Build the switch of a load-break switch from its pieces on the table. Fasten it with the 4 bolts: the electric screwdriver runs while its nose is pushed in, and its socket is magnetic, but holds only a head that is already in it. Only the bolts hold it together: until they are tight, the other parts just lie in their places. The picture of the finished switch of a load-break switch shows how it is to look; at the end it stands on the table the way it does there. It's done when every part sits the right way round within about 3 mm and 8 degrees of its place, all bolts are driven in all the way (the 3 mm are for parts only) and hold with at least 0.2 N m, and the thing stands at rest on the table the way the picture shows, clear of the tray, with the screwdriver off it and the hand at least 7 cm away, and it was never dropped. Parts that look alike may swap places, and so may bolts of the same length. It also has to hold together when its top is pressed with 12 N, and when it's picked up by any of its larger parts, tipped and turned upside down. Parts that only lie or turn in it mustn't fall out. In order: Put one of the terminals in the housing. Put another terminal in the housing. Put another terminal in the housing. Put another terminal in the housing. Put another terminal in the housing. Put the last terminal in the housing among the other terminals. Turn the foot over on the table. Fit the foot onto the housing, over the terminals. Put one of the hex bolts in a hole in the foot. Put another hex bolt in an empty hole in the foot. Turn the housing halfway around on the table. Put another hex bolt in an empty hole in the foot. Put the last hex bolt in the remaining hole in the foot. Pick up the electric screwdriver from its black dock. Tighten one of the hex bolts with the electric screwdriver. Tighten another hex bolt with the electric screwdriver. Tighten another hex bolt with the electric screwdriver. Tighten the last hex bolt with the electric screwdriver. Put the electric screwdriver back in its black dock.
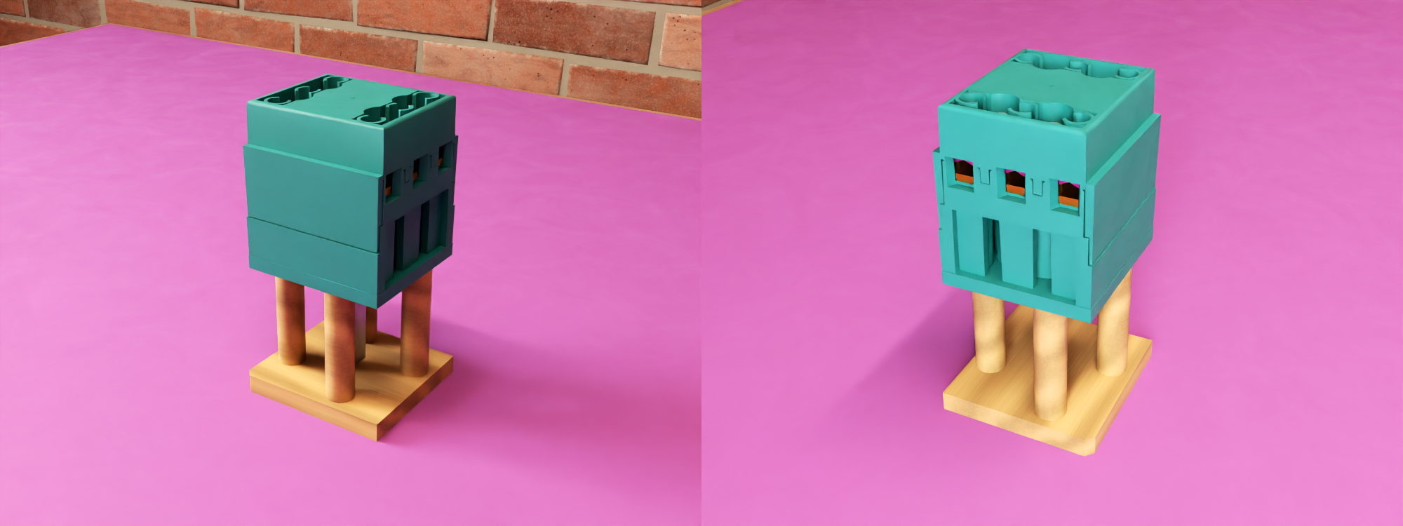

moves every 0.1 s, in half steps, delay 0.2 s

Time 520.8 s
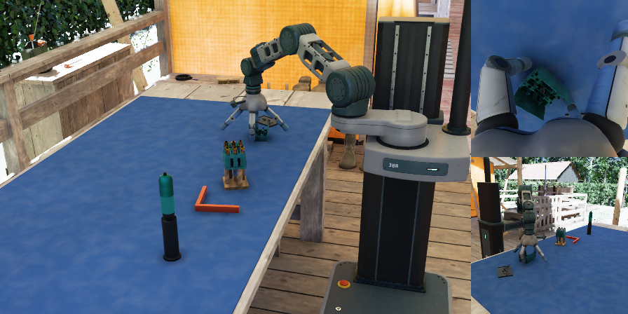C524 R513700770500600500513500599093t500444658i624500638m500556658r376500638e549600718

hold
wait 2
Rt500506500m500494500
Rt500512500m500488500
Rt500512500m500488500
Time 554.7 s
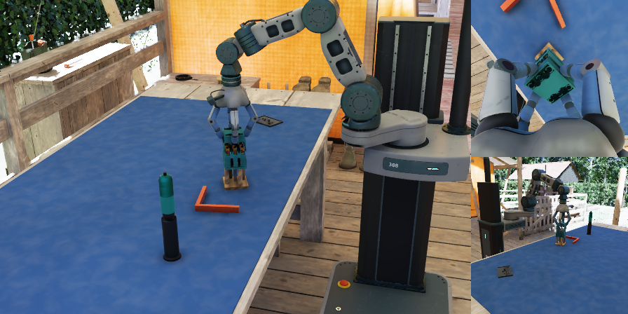C524 R495662668501600502490498599069t500457658i539500657m500546658r462500657e558568648

R499506502i490501497r509501497
R500506500i490501497r509501498
R501506498i490501497r509501498
R501504498i490501497r509501497
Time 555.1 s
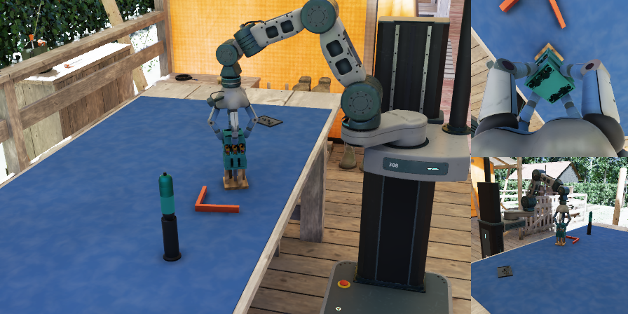C524 R495663668501600502489498599069t500457658i539500657m500546658r462500657e557568648

R501504498i490501497r509501497
R500504500i490501497r509501497
R500504500i490501497r509501497
R500506500i490501497r509501497
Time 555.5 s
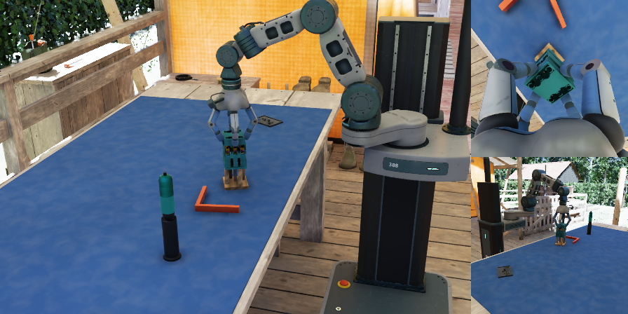C524 R495664668501600502490498599069t500457658i539500657m500546658r462500657e557568648

R500506500i490501497r509501497
R500506500i490501497r509501497
R500504500i490501497r509501497
R500506500i490501497r509501497
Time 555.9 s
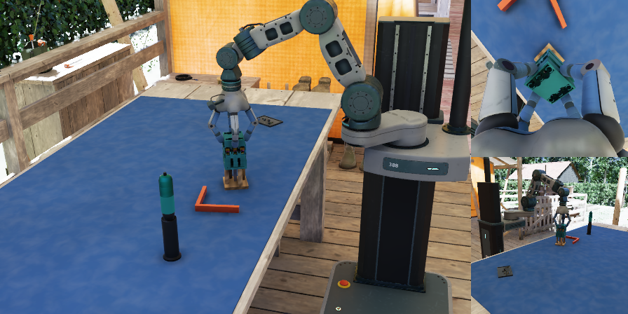C524 R495665668501600502489498599069t500457658i539500657m500546658r462500657e556568649

Ri490502497r509502498
Ri490502497r509502498
Ri490502497r509502498
Ri490502497r509502497
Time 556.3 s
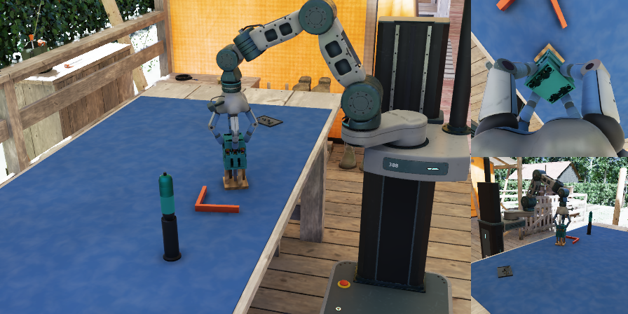C524 R495666668501600502489498599069t500457658i539500657m500546658r462500657e556569649

Ri490502497r509502497
Ri490502497r509502497
Ri490502497r509502497
Ri490502497r509502497
Ri490502497r509502497
R498500499i490502497r509502497
R500502500i490502497r509502497
Ri490502497r509502497
R498502499i490502497r509502498
Ri490502497r509502498
Ri490502498r509502498
Ri490502497r509502497
Ri490502497r509502497
Ri490502497r509502497
Ri490502497r509502497
Ri490502497r509502497
Ri490502497r509502497
Ri490502497r509502498
R499504497i490502497m499486497r509502498
Ri490502497m499486497r509502498
R500506500i490502497m499486497r509502497
R498500499i490502497m499486497r509502497
Ri491502497m499486497r509502497
Ri490502497r509502497
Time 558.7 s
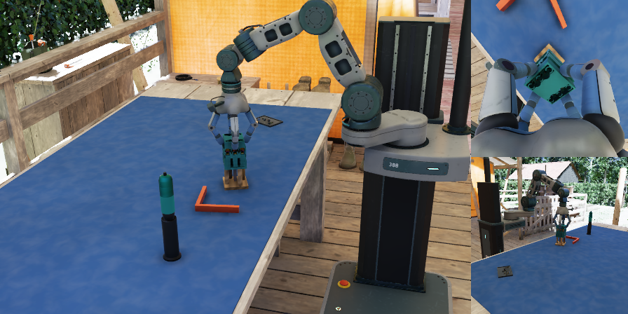C524 R495666668501600502490498599069t500457658i539500657m500546658r461500657e556569649

Ri490502497r509502497
Ri490502497r509502497
Ri490502497r509502497
Ri490502497m499486497r509502498
Ri490502497m499486497r509502498
R500502500i490502497m499486497r509502498
Ri490502497r509502497
R497500501i490502497r509502497
R498500499i490502497r509502497
R500502500i490502497r509502497
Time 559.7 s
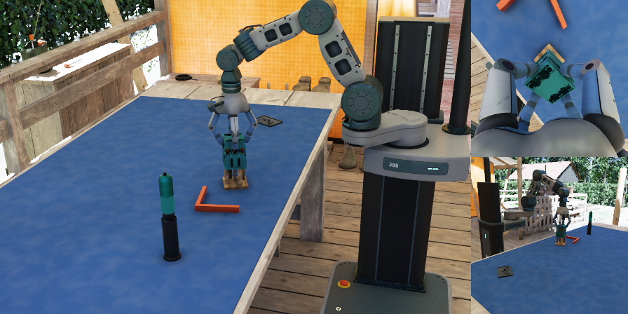C524 R495666668501600502489498599069t500457658i539500657m500546658r462500657e556569649

R504502501i490502497r509502497
R504502501i490502497r509502497
Ri490502497m499486496r509502497
R500500500i490502498m499486497r509502498
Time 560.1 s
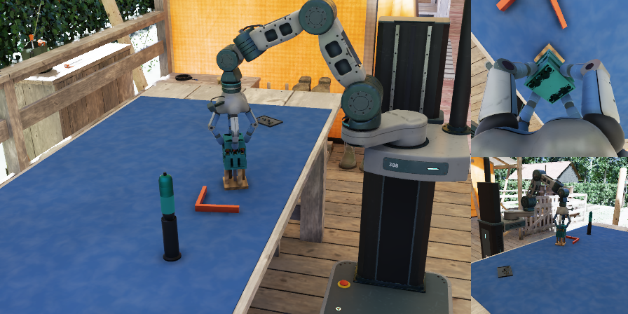C524 R495666668500600502489498599069t500457658i539500657m500546658r462500657e556569649

Ri490502497m499486497r509502498
Ri490502497m499486497r509502498
R500500500i490502497m499486497r509502498
Ri490502497r509502497
Ri490502497r509502497
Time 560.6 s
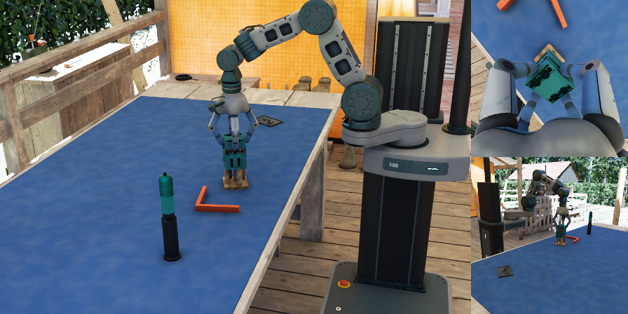C524 R495667668501600502489498599069t500457658i539500657m500546658r462500657e556569649

Ri490502497r509502497
R500500500i490502497r509502497
R500502500i490502497r509502497
Ri490502497r509502497
R500502500i490502497m499486497r509502498
R500504500i490502497m499486497r509502498
R500500500i490502497m499486497r509502498
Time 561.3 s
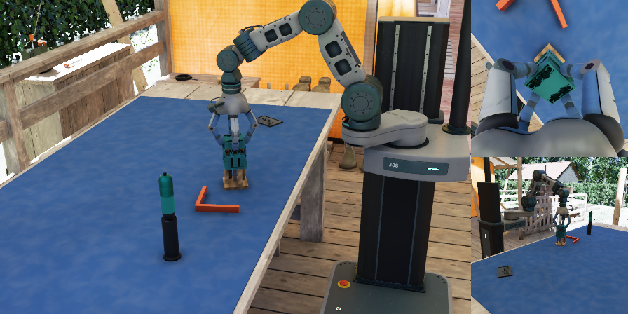C524 R495667668501600502490498599069t500457658i539500657m500546658r462500657e556569649

Ri490502497m499486496r509502497
Ri490502497m499486496r509502497
Ri490502497m499486496r509502497
Ri490502497m499486497r509502498
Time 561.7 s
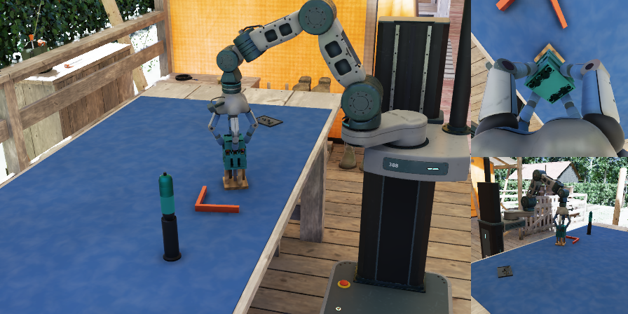C524 R495667668501600502489498599069t500457658i539500657m500546658r462500657e556569649

Ri490502497m499486497r509502498
Ri490502497m499486497r509502498
Ri490502497m499486497r509502497
R500498500i490502497m499486497r509502497
Ri490502497m499486497r509502497
Ri490502497m499486497r509502497
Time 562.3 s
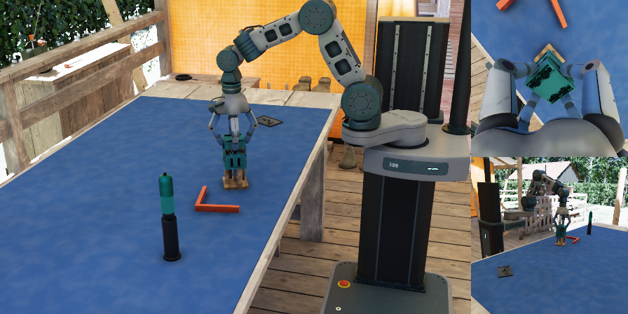C524 R495667668501600502490498599069t500457658i539500657m500546657r462500657e556569649

R502502501i490502497m499486497r509502497
Ri490502497m499486497r509502498
R500502500i490502497m499486497r509502498
Ri490502497m499486497r509502498
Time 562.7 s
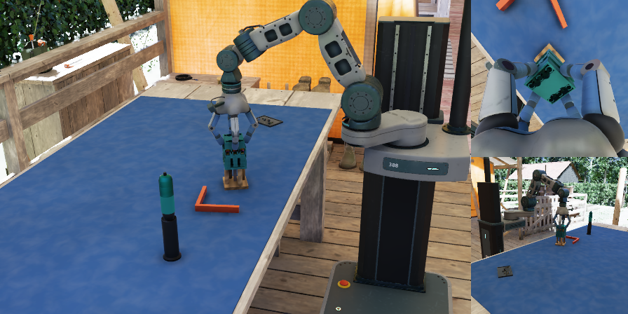C524 R495667668501600502489498599069t500457658i539500657m500546657r462500657e556569649

R501502498i490502497m499486497r509502497
Ri490502497m499486497r509502497
R500502500i490502497m499486497r509503497
Ri490503497m499486497r509503497
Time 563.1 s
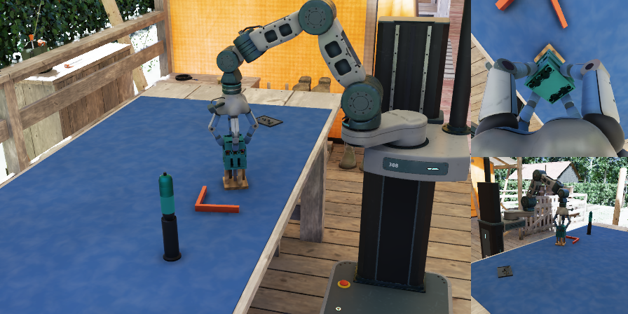C524 R495668668501600502489498599069t500457658i539500657m500546657r462500657e556569649

R500504500i490503497m499486497r509503497
Rt500508498i490503497m499486497r509503497
Ri490503497m499486497r509503498
R500502500i490503497m499486497r509503498
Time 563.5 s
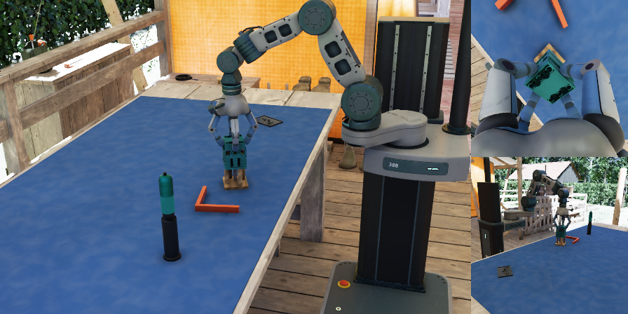C524 R495668668501600502490498599069t500457658i539500657m500546657r462500657e555569649

R500504500i490503497m499486497r509503498
R500506500i490503497m499486497r509503497
R500498500i490503497m499486497r509503497
R500498500i490503497m499486497r509503497
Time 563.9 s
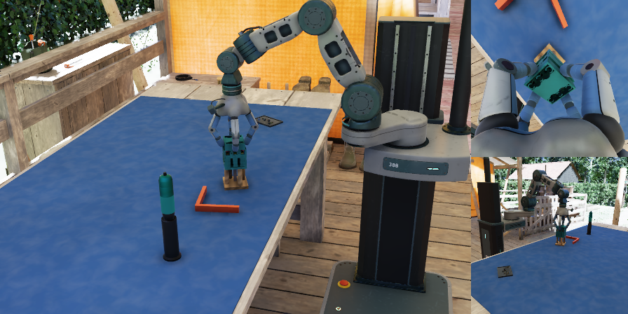C524 R495668668500600502489498599069t500457657i539500657m500546657r462500657e555569649

Ri490503497m499486497r509503497
Ri490503497m499486497r509503497
Ri490503497m499486497r509503497
Ri490503497m499486497r509503497
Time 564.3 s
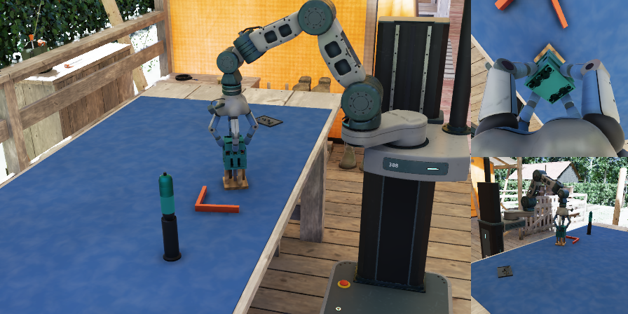C524 R495668668501600502489498599069t500457657i539500657m500546657r462500657e555569649

Ri490503497m499486497r509503498
R500500500i490503497m499486497r509503498
R499500502502500501500i490503497m499486497r509503498
R497502501504500501500i490503497m499486497r509503497
R498502499504498501500i490503497m499486497r509503497
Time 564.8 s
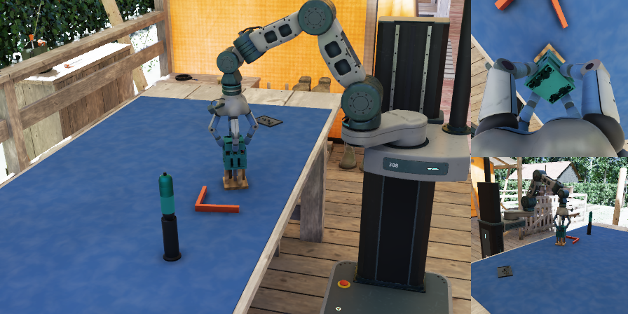C524 R495668668501600502489498599069t500457657i539500657m500546657r462500657e555569649

R499502497504498501500i490503497m499486497r509503497
Ri490503497m499486497r509503498
Ri490503497m499486497r509503498
R501500498i490503497m499486497r509503498
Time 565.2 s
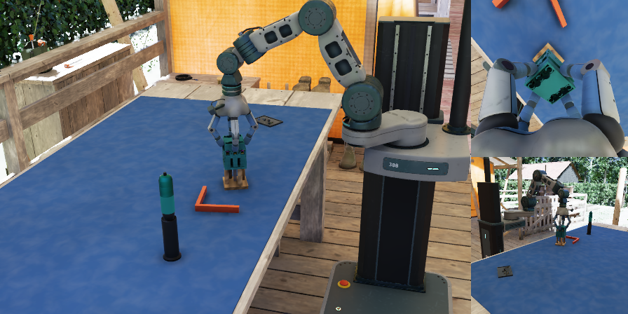C524 R495668668500600505489495599069t500457657i539500657m500546657r462500657e556569648

R499502497i490503497m499486497r509503497
Ri490503497m499486497r509503497
R499502497i490503497m499486497r509503497
R501500496i490503497m499486497r509503498
Ri490503497m499486497r509503498
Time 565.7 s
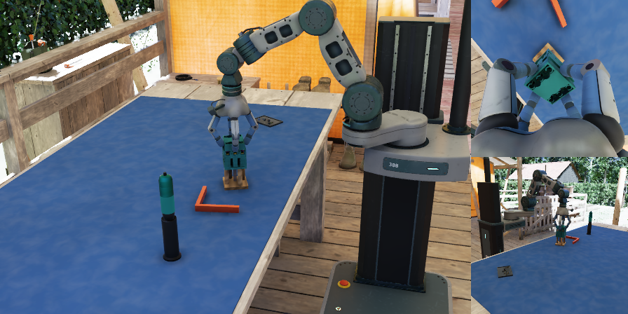C524 R495668668500600505489495599069t500457657i539500657m500546657r462500657e556569647

R499502497i490503497m499486497r509503498
Ri490503497m499486497r509503498
R501502498i490503497m499486497r509503497
Ri490503497m499486497r509503497
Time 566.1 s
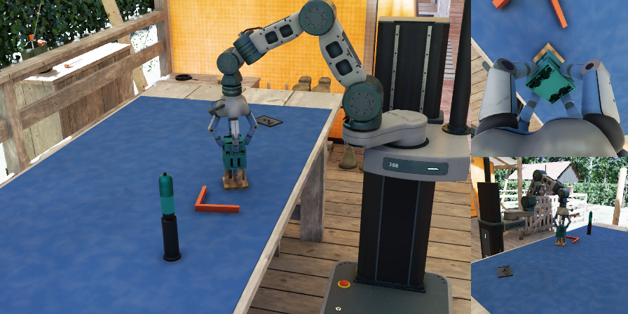C524 R495668667500600505489495599069t500457657i539500657m500546657r461500657e556569647

R499500497i490503497m499486497r510503497
R499502497i490503497m499486497r509503498
R501502498i490503497m499486497r509503498
Rt500508499i490503497m499486497r509503498
R500502500i490503497m499486497r509503497
Ri490503497m499486497r509503497
Ri490503497m499486497r509503497
R500502500i490503497m499486497r509503497
Ri490503497m499486497r509503497
Ri490503497m499486497r509503498
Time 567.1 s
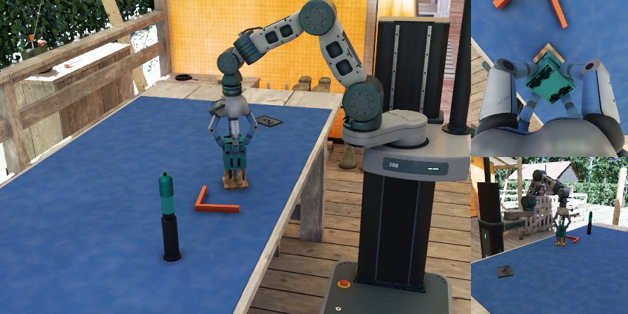C524 R495668667500600505489495599069t500457658i539500657m500546657r462500657e556569647

Ri490503497m499486497r509503498
Ri490503497m499486497r509503498
Ri490503497m499486497r510503497
Ri490503497m499486497r510503497
R499502502i491503497m499486497r509503497
Ri491503497m499486497r509503497
R501502503i490503497m499486497r509503497
R499500502i490503497m499486497r509503497
R498500503i490503497m499486497r509503497
R499502504i490503497m499486497r509503497
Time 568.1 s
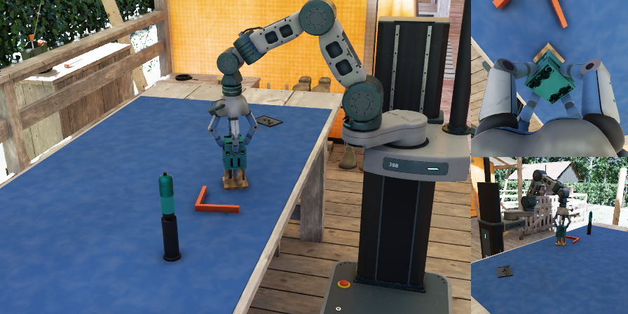C524 R495668668500600505489495599069t500457658i539500657m500546657r462500657e556569647

Ri491503497m499486497r509503497
R501500503i491503497m499486497r509503498
R499500502i490503497m499486497r509503498
R501500503i490503497m499486497r509503498
